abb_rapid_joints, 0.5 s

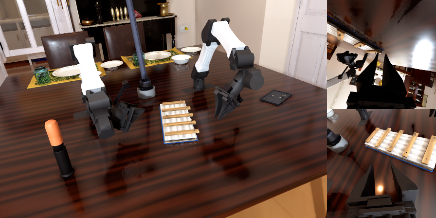R joints 2 28 106 75 35 58, 326 -129 98, -31 81 -50, 94 34 -2, 45. L joints 6 34 81 56 44 -62, 477 159 56, 4 -73 -68, 95 23 -20, 17. Camera 1188 -324 542, -84 29 -46, 36 93 -7
T_ROB_R: MoveAbsJ [2.2,28.1,106.2,74.8,34.7,57.5], vmax, fine, tool0;
T_ROB_R: g_MoveTo 44.7;
T_ROB_L: MoveAbsJ [6.0,33.6,81.2,55.8,43.7,-61.5], vmax, fine, tool0;
T_ROB_L: g_MoveTo 16.9;

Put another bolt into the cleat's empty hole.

T_ROB_L: MoveAbsJ [-4.7,30.8,83.4,63.1,56.7,-54.2], vmax, fine, tool0;
T_ROB_L: g_MoveTo 12.9;
